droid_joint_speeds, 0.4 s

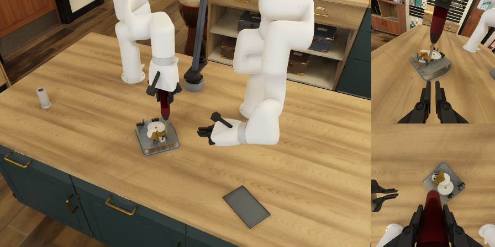R joints 34 11 16 100 -5 68 50, 421 64 1013, 3 0 -100, 1 -100 0, 36. L joints -25 11 8 144 65 78 -142, 404 222 879, 1 -94 -34, -97 -9 21, 8. Camera 1240 533 1739, -67 -31 -68, -43 90 0

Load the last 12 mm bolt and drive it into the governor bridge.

[0.00, 0.00, 0.00, 0.00, 0.00, 0.00, 0.00, 0.77, 0.00, 0.00, 0.00, 0.00, 0.00, 0.00, 0.00, 0.90]
